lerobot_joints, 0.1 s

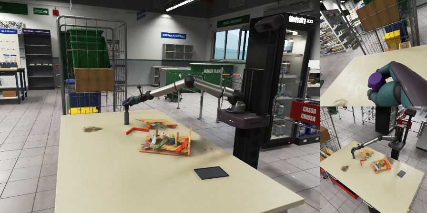R joints 33 74 -14 39 35 2 48, 769 -520 176, 86 -1 -51, 0 -100 2, 1, tips 16 40 123, 23 57 124, 6 56 124, -10 43 56, -22 41 51. Torso joints 642. Base. Camera 1198 1263 573, -38 -90 -22, -92 38 3
{"j1.pos": 33.1, "j2.pos": 73.6, "j3.pos": -13.8, "j4.pos": 38.9, "j5.pos": 35.3, "j6.pos": 1.8, "j7.pos": 48.2, "grip.pos": 2, "thumb_x.pos": 15.7, "thumb_y.pos": 40.1, "thumb_z.pos": 122.9, "index_x.pos": 22.8, "index_y.pos": 57.0, "index_z.pos": 123.9, "middle_x.pos": 6.1, "middle_y.pos": 56.2, "middle_z.pos": 123.9, "ring_x.pos": -9.7, "ring_y.pos": 43.1, "ring_z.pos": 56.3, "little_x.pos": -21.7, "little_y.pos": 41.4, "little_z.pos": 51.0, "t1.pos": 642.3, "forward.pos": 0.0, "left.pos": 0.0, "turn_left.pos": 0.0}

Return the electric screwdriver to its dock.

{"j1.pos": 33.4, "j2.pos": 73.7, "j3.pos": -13.2, "j4.pos": 39.0, "j5.pos": 35.0, "j6.pos": 1.5, "j7.pos": 47.9, "grip.pos": 0, "thumb_x.pos": 14.9, "thumb_y.pos": 47.4, "thumb_z.pos": 121.0, "index_x.pos": 22.2, "index_y.pos": 53.2, "index_z.pos": 123.0, "middle_x.pos": 6.1, "middle_y.pos": 52.9, "middle_z.pos": 122.8, "ring_x.pos": -9.8, "ring_y.pos": 42.6, "ring_z.pos": 56.2, "little_x.pos": -21.1, "little_y.pos": 40.7, "little_z.pos": 51.3, "t1.pos": 642.4, "forward.pos": 0.0, "left.pos": 0.0, "turn_left.pos": 0.0}
